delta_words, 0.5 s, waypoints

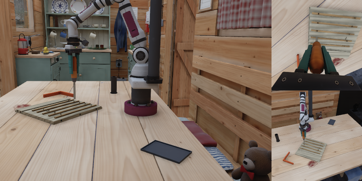R -322 198 1308, -1 100 0, -56 0 -83, 30. Camera 1149, 1 22 98, 100 -2 0

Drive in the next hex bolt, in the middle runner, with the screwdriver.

R right 21 up 4 near 15 tipaway 1 tipright 1 close 30
